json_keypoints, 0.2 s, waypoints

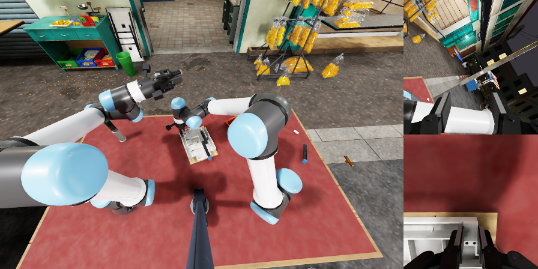R 464 103 65, 0 6 -100, 95 31 2, 17. L 421 64 524, 35 -93 10, -46 -8 88, 50. Camera -89 -5 852, 56 -4 -83, -6 -100 0
{"right": {"points": [463.8, 95.9, 184.4, 446.3, 96.7, 64.2, 481.5, 108.4, 64.9]}, "left": {"points": [379.6, 176.1, 512.1, 405.4, 61.5, 554.7, 437.5, 67.1, 493.0]}}

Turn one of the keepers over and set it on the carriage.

{"right": {"points": [463.8, 95.9, 183.2, 454.4, 99.5, 63.2, 473.6, 105.9, 63.6]}, "left": {"points": [379.5, 176.2, 511.5, 405.4, 61.9, 554.9, 437.5, 67.0, 493.1]}}
